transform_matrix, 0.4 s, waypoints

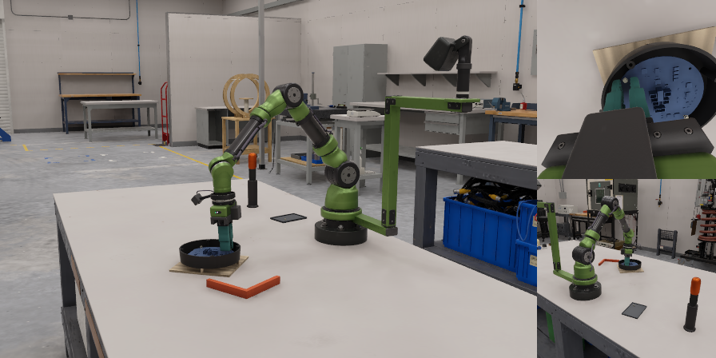R 415 67 45, -5 3 -100, 63 78 0, 13. Camera 932 1552 513, -39 -90 -17, -92 40 0
matrix: -0.778 0.626 -0.046 0.415 0.625 0.780 0.034 0.067 0.057 -0.002 -0.998 0.045; gripper: 0.013

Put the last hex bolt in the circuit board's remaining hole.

matrix: -0.778 0.626 -0.046 0.414 0.625 0.780 0.035 0.067 0.057 -0.002 -0.998 0.046; gripper: 0.021
